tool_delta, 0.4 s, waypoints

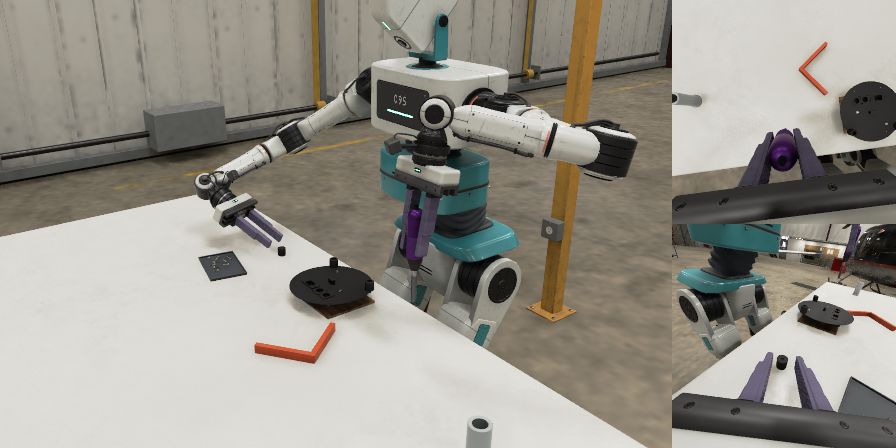R -186 709 1638, 76 44 -48, -54 0 -84, 38. L 142 516 1146, -14 98 -9, -56 0 83, 33. Base. Camera 751, -1 38 93, 100 2 0

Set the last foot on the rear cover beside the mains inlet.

R490498530500501501500 L500500499500500500490 B500500500
